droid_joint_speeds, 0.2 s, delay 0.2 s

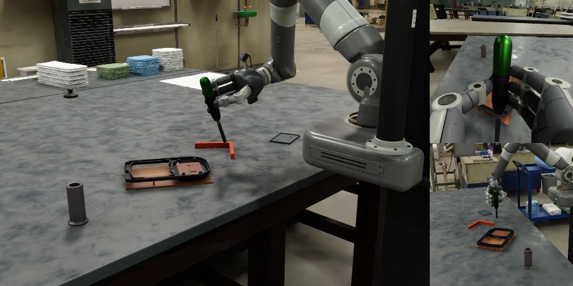R joints 2 43 -27 110 38 121 -106, 566 55 209, 14 95 -28, 99 -14 0, 24, tips 0 -26 175, 30 21 178, 0 21 178, -30 21 178. Torso joints 705. Base. Camera -533 1065 542, 70 -64 -30, -68 -73 -1

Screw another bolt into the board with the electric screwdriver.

[-0.08, 0.13, 0.26, 0.17, 0.23, 0.20, -0.36, 0.94, 0.000, 0.000, 0.000, 0.000, 0.000, 0.000, 0.000, 0.000, 0.000, 0.000, 0.000, 0.000, 0.002, 0.000, 0.000, 0.00]
